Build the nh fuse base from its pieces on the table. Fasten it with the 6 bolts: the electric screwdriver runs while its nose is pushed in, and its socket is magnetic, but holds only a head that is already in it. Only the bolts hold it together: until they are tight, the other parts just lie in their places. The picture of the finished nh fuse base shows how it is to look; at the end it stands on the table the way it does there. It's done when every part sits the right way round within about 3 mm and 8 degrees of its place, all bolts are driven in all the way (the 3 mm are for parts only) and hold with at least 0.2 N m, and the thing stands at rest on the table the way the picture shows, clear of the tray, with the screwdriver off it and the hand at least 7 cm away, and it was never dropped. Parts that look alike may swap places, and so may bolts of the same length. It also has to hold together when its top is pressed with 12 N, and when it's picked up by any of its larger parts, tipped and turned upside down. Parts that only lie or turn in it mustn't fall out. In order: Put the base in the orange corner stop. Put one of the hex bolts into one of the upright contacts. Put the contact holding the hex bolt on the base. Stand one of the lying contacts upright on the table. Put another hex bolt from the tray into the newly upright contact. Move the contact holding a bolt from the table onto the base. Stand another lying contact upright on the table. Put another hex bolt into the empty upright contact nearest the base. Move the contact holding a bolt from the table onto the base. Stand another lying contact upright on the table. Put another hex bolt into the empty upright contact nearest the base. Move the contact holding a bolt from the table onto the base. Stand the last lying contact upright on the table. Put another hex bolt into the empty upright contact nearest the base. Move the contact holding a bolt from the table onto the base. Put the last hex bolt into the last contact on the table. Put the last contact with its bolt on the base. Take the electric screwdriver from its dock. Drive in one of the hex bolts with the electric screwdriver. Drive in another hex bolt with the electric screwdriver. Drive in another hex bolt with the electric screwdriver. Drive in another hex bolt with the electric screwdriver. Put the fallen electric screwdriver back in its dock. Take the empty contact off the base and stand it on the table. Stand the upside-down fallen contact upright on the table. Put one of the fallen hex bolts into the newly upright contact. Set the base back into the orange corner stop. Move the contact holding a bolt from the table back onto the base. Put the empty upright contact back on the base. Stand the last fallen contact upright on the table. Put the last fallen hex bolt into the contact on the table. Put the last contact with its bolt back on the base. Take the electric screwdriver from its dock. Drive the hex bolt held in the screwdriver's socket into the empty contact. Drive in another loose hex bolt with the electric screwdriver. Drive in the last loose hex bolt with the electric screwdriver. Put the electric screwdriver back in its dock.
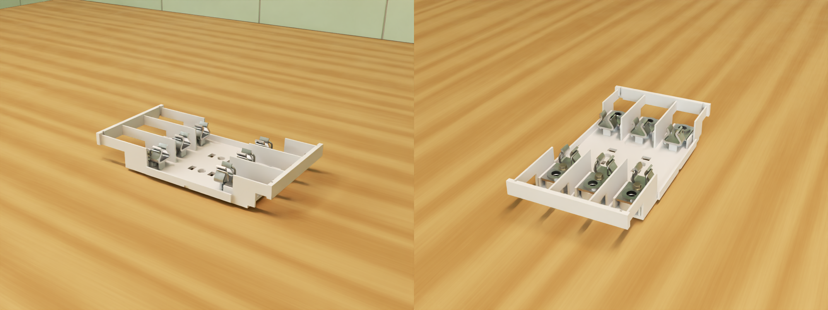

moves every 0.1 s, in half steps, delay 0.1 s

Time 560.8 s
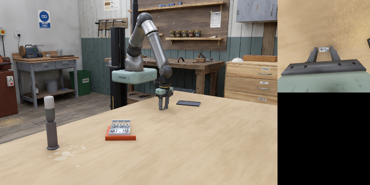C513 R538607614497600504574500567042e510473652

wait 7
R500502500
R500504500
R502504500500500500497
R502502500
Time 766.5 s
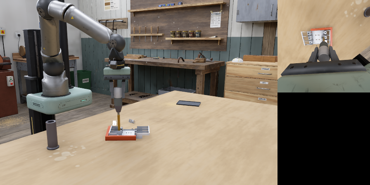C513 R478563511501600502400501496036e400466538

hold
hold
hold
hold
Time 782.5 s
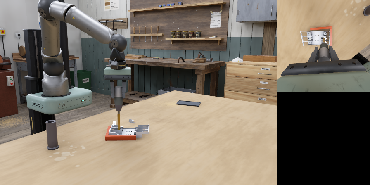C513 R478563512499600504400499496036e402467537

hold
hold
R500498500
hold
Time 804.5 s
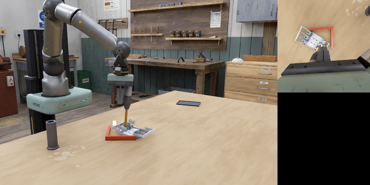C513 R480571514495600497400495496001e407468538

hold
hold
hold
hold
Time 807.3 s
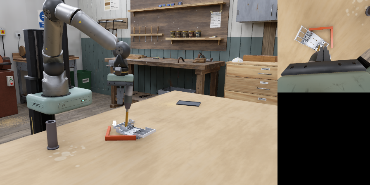C513 R480571514495600497400495496001e407468538

hold
hold
hold
hold
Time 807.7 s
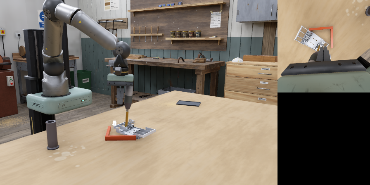C513 R480571514495600497400495496001e407468538

hold
hold
hold
hold
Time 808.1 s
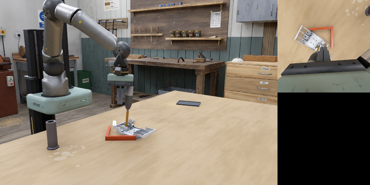C513 R480571514495600497400495496001e407468538

hold
hold
hold
hold
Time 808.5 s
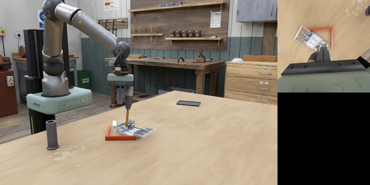C513 R480571514495600497400495496001e407468538

hold
hold
hold
hold
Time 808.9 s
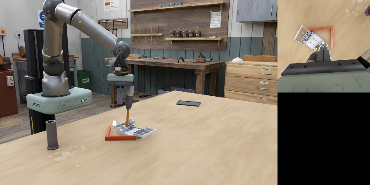C513 R480571514495600497400495496001e407468538

hold
hold
hold
hold
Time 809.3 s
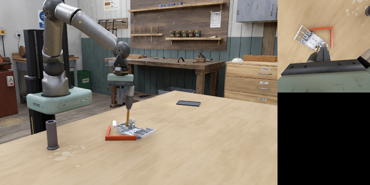C513 R480571514495600497400495496001e407468538

hold
hold
hold
hold
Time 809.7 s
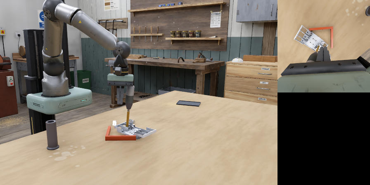C513 R480571514495600497400495496001e407468538

hold
hold
R504498490
R509496474
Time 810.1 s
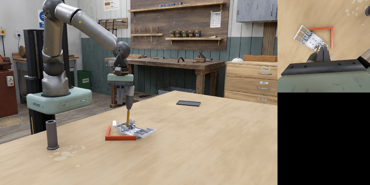C513 R480571514495600497400495496001e407468538

R517498469504496500500
R525500477512490499500
R527504485516486499500
R530508489518484499500
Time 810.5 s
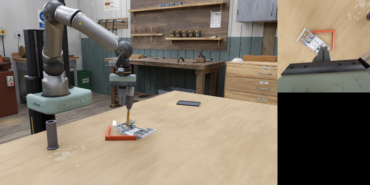C513 R484571509496600503401496491001e409475532

R530508491518484499500
R530508489518484499500
R526508491518484499500
R524512495520484501500
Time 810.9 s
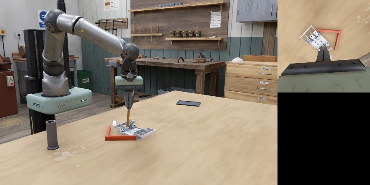C513 R490572506495599515402498479001e413483526

R518522499514488501500
R510536502
R504540506
R500542508500500500500
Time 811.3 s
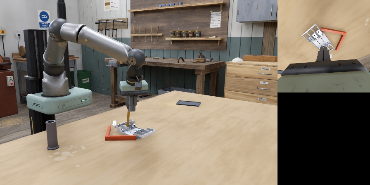C513 R494577506493597524404500471001e417492522

R498542510
R496542510
R498542508
R496540508
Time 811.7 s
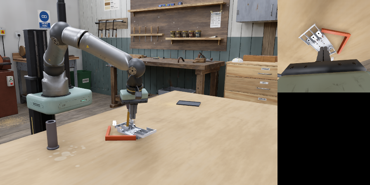C513 R493587508493597524404500471001e418495521

R496536508
R498532508
R498526506
R500516504
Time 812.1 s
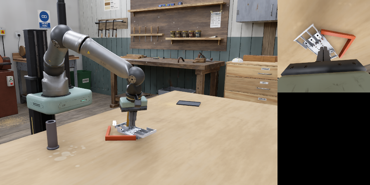C513 R493595510493597524404500471001e419498519

R500510502
R500512500
R498514500
R500512500
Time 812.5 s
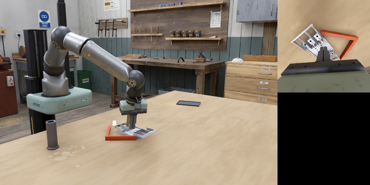C513 R493598510493597524404500471001e420500519

R500510502
R500510502
R500510502
R500508500
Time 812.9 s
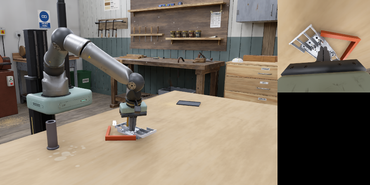C513 R493601511493597524404500471001e420501519

R500508500
R500510500e498510494
R500510502
R500508502
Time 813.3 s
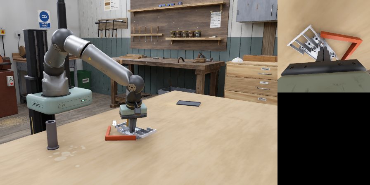C513 R493603511493597524404500471001e421503518

R500508500
R498508498
R498506498
R500504500
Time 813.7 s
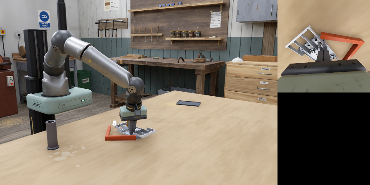C513 R492605511493597524404500471001e421504518

R502504500
R502506500
hold
hold
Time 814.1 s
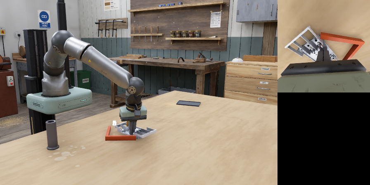C513 R493605511493597524404500471001e421504517

hold
hold
hold
hold
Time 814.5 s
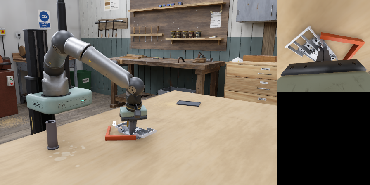C513 R493605511493597524404500471001e421504517

hold
hold
hold
hold
